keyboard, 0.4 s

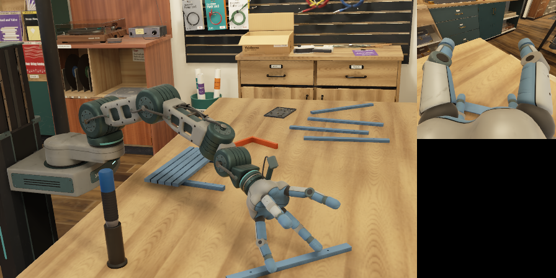R 168 540 931, 51 35 -79, -73 66 -18, 160, tips 0 -94 157, 93 0 158, 0 93 158, -93 0 158. Base. Camera 1400, -2 32 95, 100 5 0

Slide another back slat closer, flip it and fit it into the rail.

> d8 f12 s13
